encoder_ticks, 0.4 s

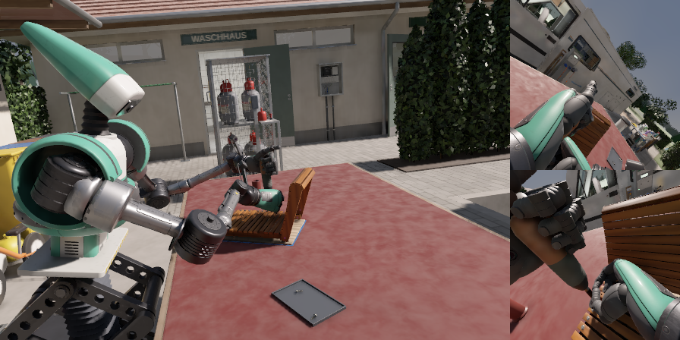R joints 67 0 -79 80 6 -48 124, 555 263 74, 16 81 -57, 98 -19 0, 0, tips 17 42 104, 20 49 107, 6 44 66, -10 42 59, -21 41 53. L joints 19 41 4 102 120 -50 14, 543 204 228, -1 -100 -6, -99 2 -16, 0, tips 55 -100 78, 24 -36 62, 5 -36 70, -11 -34 72, -28 -41 74. Torso joints 182. Base. Camera 361 -936 481, 11 97 -22, 99 -14 -9
2812,2052,1152,2956,2115,1503,3461,0,17,42,104,20,49,107,6,44,66,-10,42,59,-21,41,53,2270,2515,2088,3214,3408,1483,2207,0,55,-100,78,24,-36,62,5,-36,70,-11,-34,72,-28,-41,74,182,0,0,2048

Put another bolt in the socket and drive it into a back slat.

2813,2050,1152,2955,2116,1501,3460,0,19,46,103,20,44,104,6,45,65,-10,43,57,-21,41,51,2267,2505,2091,3211,3414,1481,2198,0,54,-100,78,22,-37,60,5,-36,65,-11,-35,67,-28,-40,71,182,0,0,2048
